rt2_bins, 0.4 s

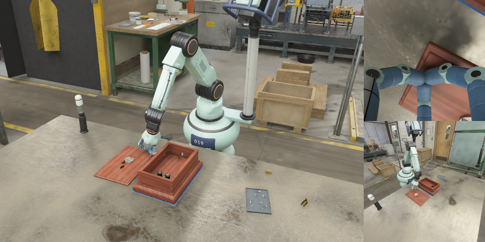R 315 -191 16, -21 -27 -94, 98 -14 -17, 0, tips 0 -7 132, 7 4 132, -7 4 132. Base. Camera 1559 503 907, -82 -34 -45, -39 92 2

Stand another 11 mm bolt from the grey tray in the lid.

0 128 128 128 128 128 128 244 128 121 131 137 133 133 119 132 132 128 128 128
